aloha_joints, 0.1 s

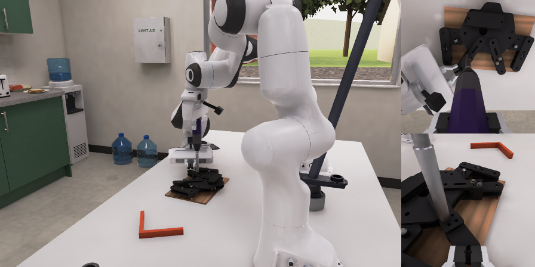R joints 3 38 9 122 71 68 22, 493 -100 48, -32 87 -37, 94 34 0, 5. L joints 35 10 13 119 -3 51 50, 449 -63 244, 1 0 -100, 0 100 0, 34. Camera 18 1080 545, 33 -91 -26, -94 -34 -1
[0.616, 0.182, 0.220, 2.078, -0.059, 0.885, 0.871, 0.42, 0.049, 0.666, 0.164, 2.135, 1.237, 1.180, 0.384, 0.06]

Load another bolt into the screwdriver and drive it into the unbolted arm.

[0.615, 0.184, 0.220, 2.083, -0.058, 0.876, 0.870, 0.30, 0.050, 0.672, 0.164, 2.135, 1.237, 1.175, 0.382, 0.09]
